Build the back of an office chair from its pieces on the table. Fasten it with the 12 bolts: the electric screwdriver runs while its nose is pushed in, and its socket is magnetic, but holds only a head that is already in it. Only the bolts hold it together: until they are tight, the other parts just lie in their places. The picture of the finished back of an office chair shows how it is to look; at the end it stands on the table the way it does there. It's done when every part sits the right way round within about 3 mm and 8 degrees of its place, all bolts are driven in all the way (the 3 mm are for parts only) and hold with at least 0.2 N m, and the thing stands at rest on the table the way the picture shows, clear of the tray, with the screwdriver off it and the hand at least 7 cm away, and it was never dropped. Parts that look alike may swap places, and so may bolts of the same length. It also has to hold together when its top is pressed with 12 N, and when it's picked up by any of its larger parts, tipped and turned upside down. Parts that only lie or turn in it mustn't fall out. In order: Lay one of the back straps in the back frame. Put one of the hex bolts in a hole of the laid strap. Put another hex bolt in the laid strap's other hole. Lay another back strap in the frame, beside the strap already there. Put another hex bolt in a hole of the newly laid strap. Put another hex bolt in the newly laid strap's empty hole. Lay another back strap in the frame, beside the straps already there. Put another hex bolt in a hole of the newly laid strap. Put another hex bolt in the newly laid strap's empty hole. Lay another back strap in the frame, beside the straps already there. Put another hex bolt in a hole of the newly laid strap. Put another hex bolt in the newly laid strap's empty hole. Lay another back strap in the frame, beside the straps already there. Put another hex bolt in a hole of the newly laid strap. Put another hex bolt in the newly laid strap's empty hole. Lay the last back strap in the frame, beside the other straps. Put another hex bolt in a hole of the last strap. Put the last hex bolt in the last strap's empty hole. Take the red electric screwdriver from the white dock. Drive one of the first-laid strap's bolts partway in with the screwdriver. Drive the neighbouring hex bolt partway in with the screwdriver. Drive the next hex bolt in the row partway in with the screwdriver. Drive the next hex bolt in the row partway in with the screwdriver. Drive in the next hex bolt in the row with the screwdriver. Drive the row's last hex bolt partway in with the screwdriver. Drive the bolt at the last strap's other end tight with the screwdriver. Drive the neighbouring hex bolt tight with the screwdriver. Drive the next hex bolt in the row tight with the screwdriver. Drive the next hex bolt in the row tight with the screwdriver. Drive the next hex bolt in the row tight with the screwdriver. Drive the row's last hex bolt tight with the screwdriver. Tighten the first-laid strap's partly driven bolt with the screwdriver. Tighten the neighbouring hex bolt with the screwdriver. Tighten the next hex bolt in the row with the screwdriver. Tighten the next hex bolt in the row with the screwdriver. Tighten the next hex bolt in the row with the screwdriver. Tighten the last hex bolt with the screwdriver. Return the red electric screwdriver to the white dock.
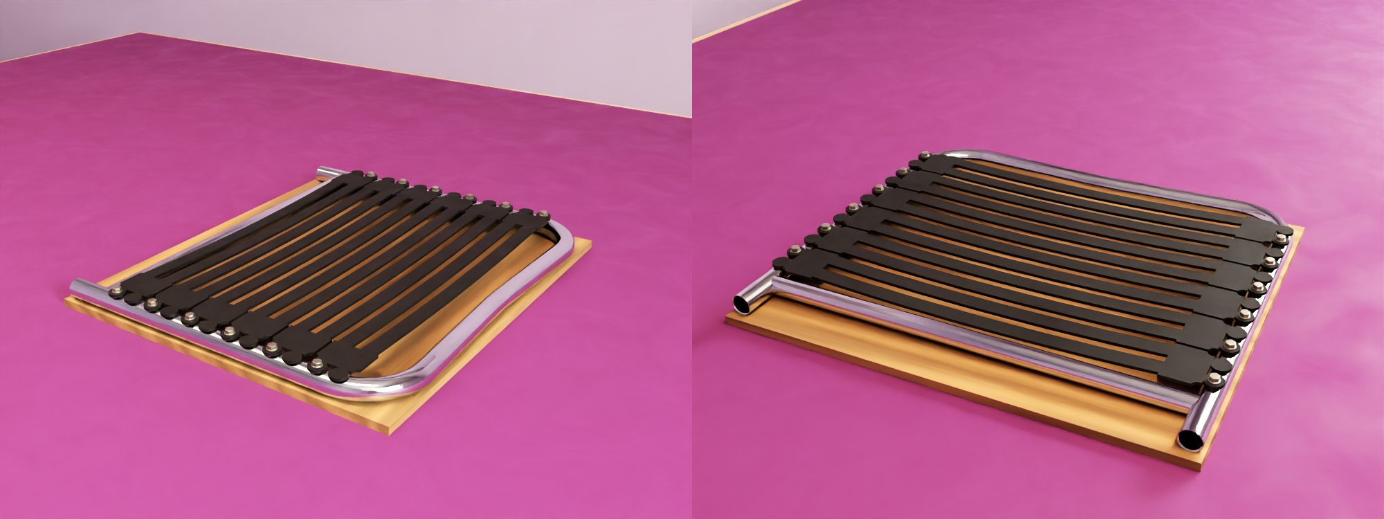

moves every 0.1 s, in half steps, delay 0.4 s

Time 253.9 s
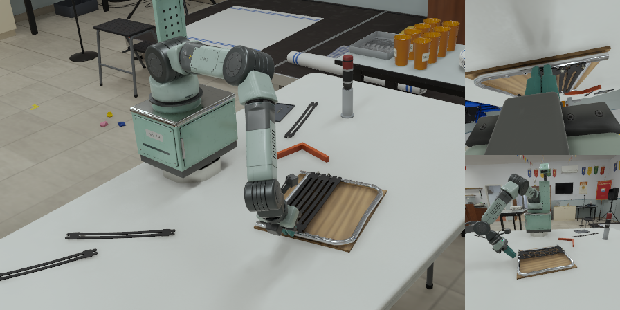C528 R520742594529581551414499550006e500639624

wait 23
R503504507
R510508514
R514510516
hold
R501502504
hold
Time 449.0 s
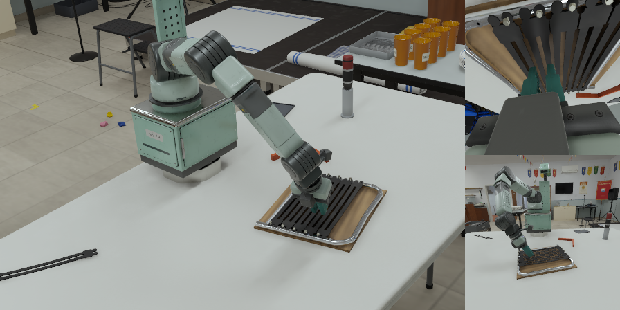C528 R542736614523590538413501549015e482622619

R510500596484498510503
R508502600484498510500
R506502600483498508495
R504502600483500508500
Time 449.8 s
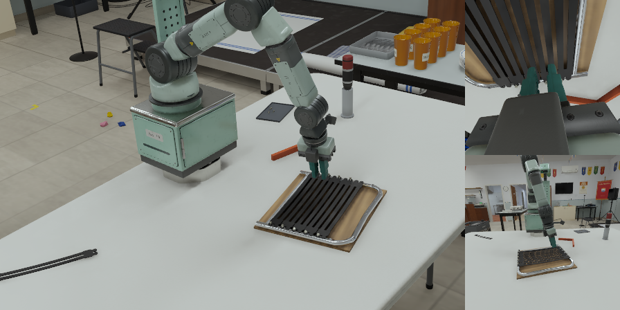C528 R548736656511598516412502547013e509603654

R497502603485500508500
R497502603482498510500
R495500602482498510500
R492498602485498508500
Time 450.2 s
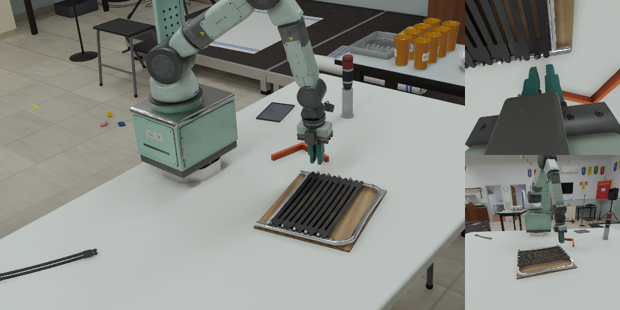C528 R547736678504600505412502547013e518600682

R488498599485498508500
R488500601485498508500
R485500603482498510500e465522618
R487498603482500510500
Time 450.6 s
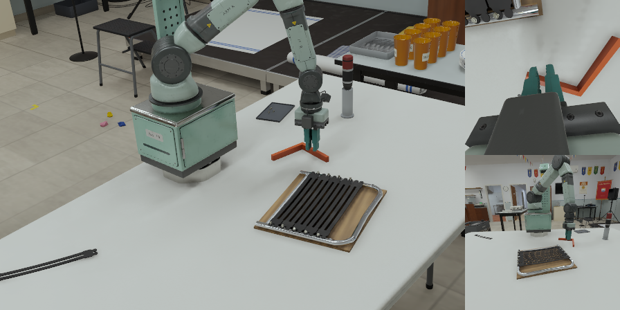C528 R547736696499600494411502546013e520601706

R486498599485500508500
R482500600485498508500
R478500598485498508500
R476500598485498508500
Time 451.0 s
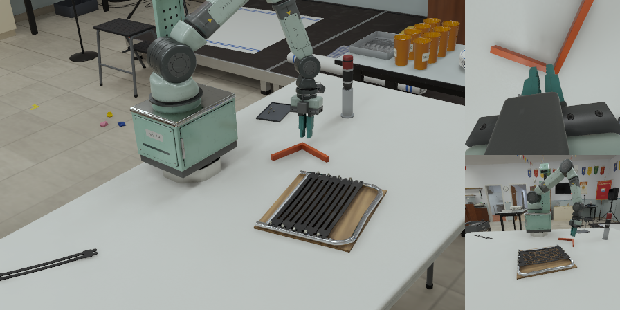C528 R544736718493598483411502545013e514604732

R474500595482500510500
R472502599482498510500
R469502601484498510500
R470504599485498508500
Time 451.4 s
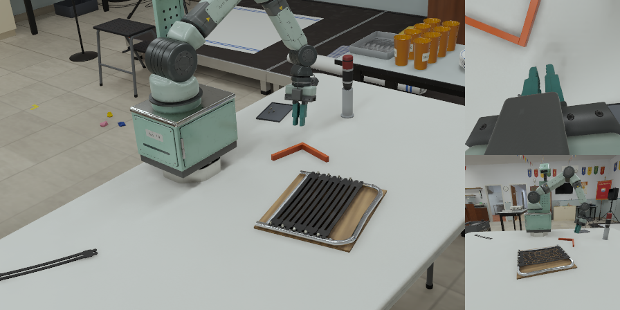C528 R540736739487595471410502544013e504611752

R470506597483500508500
R468510596482500510500
R469512589484498510500
R466514584484498510500
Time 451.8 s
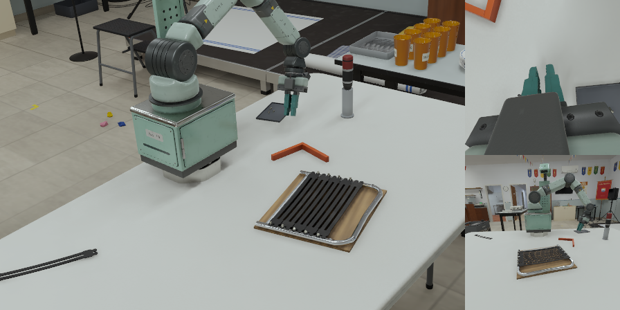C528 R534736762481589458410501543013e495623767

R472516571487500506500
R477520559489500505500
R486520542493500505500
R493520523
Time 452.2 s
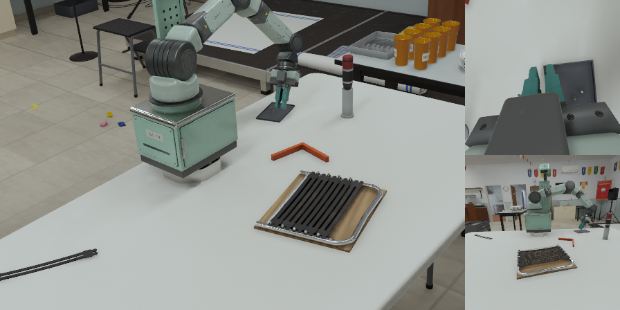C528 R527737782476582447409501542013e492640775

R499516510
R499512504500500500500
hold
hold
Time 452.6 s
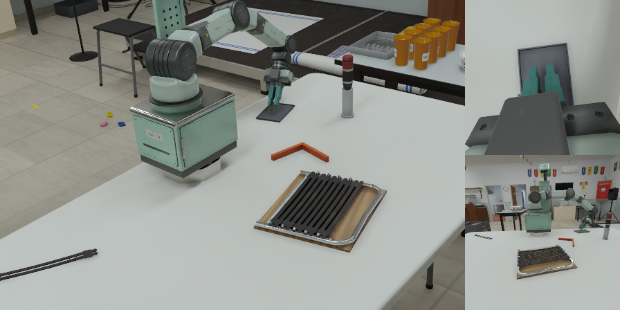C528 R523741793473577442409500542013e492654776

hold
hold
hold
hold
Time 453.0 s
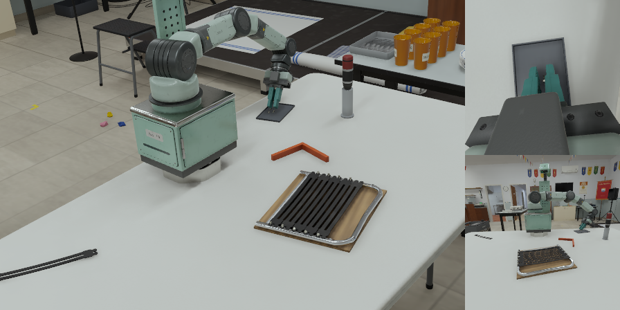C528 R523743794473577441409500542013e492656776

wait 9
R500504500
R502514502
R502520502
R502514500
R500506500
hold
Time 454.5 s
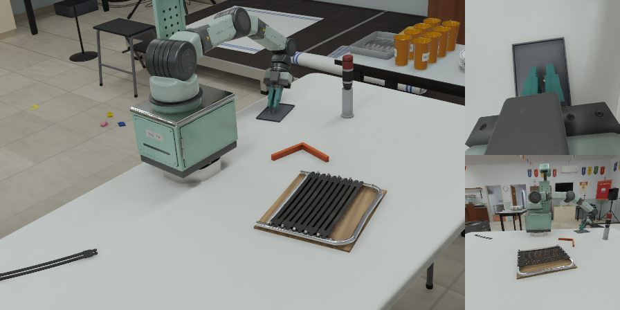C528 R523744794473577442409500542013e492657776

hold
hold
hold
hold
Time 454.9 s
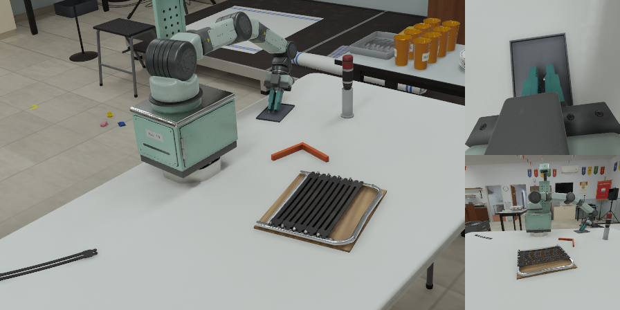C528 R523746794473577442409500542013e492660775

R500502500
R500504500
hold
hold
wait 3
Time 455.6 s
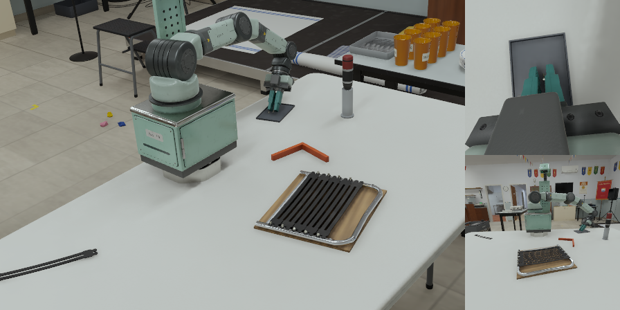C528 R523747794473577441409500542013e492660775

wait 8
R500502500500500500494
hold
hold
R502502500500500500497
hold
hold
hold
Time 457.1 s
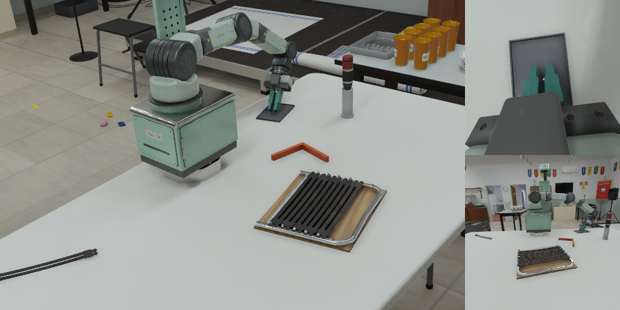C528 R523747794473577441409500542007e492660775

hold
hold
hold
hold
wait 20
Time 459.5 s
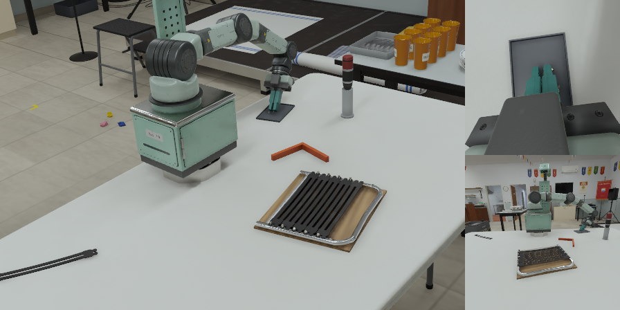C528 R523747794473576441409500542006e493661775

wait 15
R500500500
R500496500
R500490498500498498500
R507482491504492499500
R515476482508486497500
R529472468515476496500
R539472455521468495500
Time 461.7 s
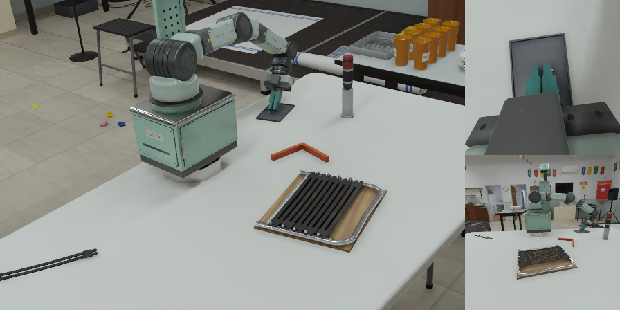C528 R523746794473576441409500542006e493660775

R544474446527460494500
R547478442529454494500
R549482438531452496500
R547488438532452501500
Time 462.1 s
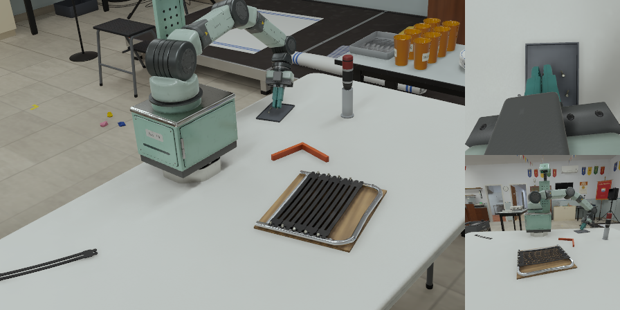C528 R527741789483582445404499529006e491647776

R545492438532452503500
R544494436532452505500
R540496435529454508500
R540496435527454510500
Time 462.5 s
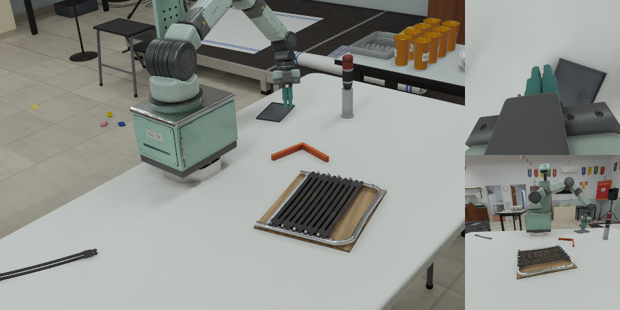C528 R537737776500592461400499497006e490625771

R538500431525450512500
R537502426521448511500
R540502421513448508500
R542500415507444505500
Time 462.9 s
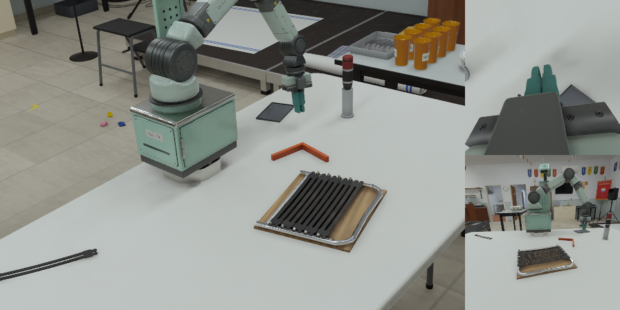C528 R547736761505599487409499458006e506609749

R540500415505444505500
R541500411503444505500
R539502411500444502500e528512405
R539502409500442500500
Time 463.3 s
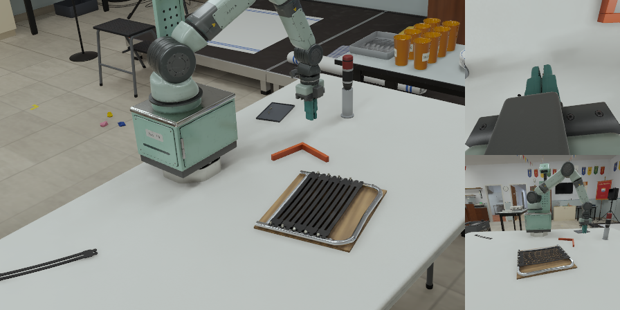C528 R554736747502600498428500430006e517607730

R537500410502444502500
R531500409501446506500
R530500405498444512500
R525500407498446516500
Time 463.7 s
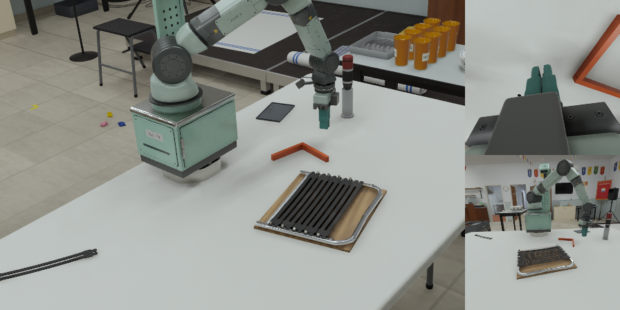C528 R563736728500600500464500407006e524609709

R521500410497448522500
R516498413494450525500
R516498413492450527500
R517502411490450527500
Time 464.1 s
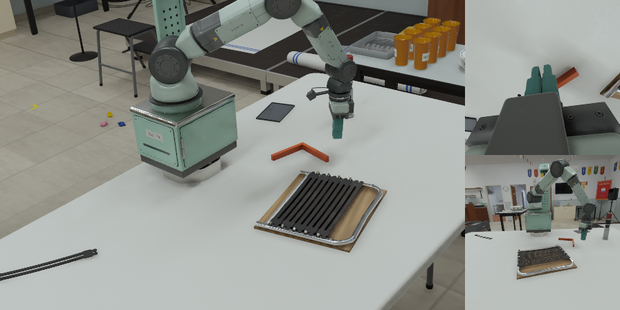C528 R570736708494600499504499400006e527613690

R517504411486452526500
R516506405482450526500
R516506405480450523500
R517508408481452521500
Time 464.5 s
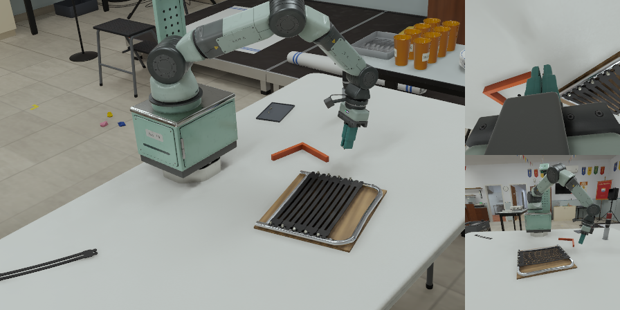C528 R574736690477597490539499408006e530622678

R518510420481456518500
R516514432482462514500
R511514451486472510500
R508514469489482507500
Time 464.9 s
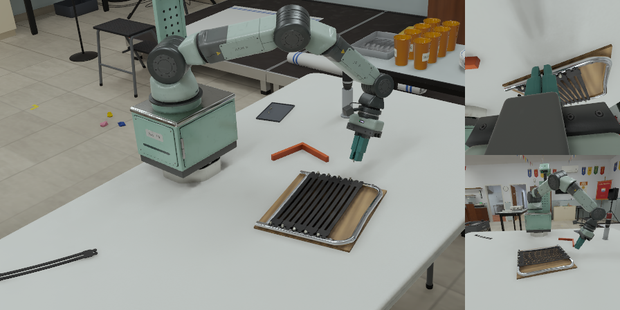C528 R577737670468589468569500428006e533633678

R505512482493490503500
R503508496498496500500
hold
R500502500
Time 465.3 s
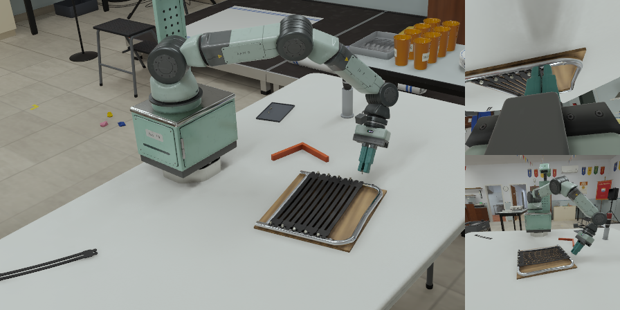C528 R580740657469581451585501447006e535640679

hold
hold
hold
hold
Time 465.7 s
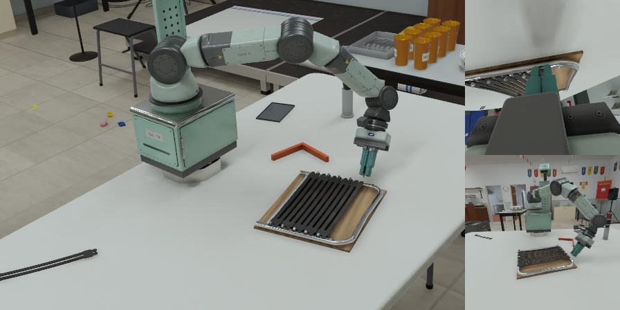C528 R580741655470580449586500449006e535642680

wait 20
R496502497
R491508491
R486512484
R490508488
hold
R500500500
hold
